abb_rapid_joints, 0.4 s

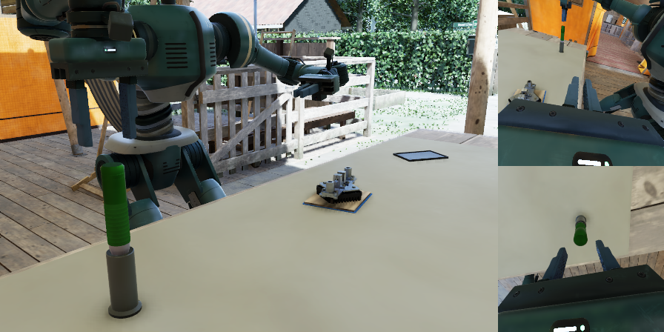R joints 105 51 -102 42 -84 97 -9, 546 -525 264, 1 0 -100, 0 -100 0, 55. L joints -4 70 -4 119 -35 61 -81, 344 191 241, 4 -98 -18, -100 -4 0, 11. Torso joints 363. Base. Camera 1080 -839 379, -65 72 -26, 74 67 -1
T_ROB_R: MoveAbsJ [105.5,50.8,-101.6,41.8,-83.8,97.2,-9.3], vmax, fine, tool0;
T_ROB_R: g_MoveTo 54.6;
T_ROB_L: MoveAbsJ [-3.8,70.0,-3.5,118.5,-34.6,61.0,-80.8], vmax, fine, tool0;
T_ROB_L: g_MoveTo 10.8;
Set_torso [362.8];
Set_base [0.0,0.0,0.0];

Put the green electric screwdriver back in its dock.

Stop;
